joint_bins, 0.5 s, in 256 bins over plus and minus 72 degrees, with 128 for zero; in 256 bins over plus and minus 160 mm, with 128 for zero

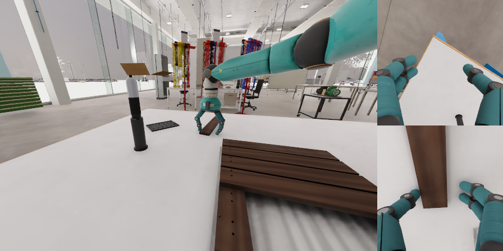R joints 80 63 -60 63 -96 82 -18, 598 -394 17, -1 0 -100, -83 -56 0, 67, tips 0 -43 146, 12 41 146, -12 41 147. L joints 125 70 -116 68 -61 75 -1, 601 376 168, 0 0 -100, 96 -29 0, 79, tips 0 49 145, 12 -48 147, -12 -48 146. Torso joints 418. Base. Head -30 20. Camera 182 -46 230, 81 -47 -34, -50 -87 0

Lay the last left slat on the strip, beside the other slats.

128 128 128 127 128 128 128 105 128 136 127 128 122 128 128 122 128 128 128 128 128 128 128 128 162 128 128 128 128 128 128 128 128 128 128 128 128 128 128 128
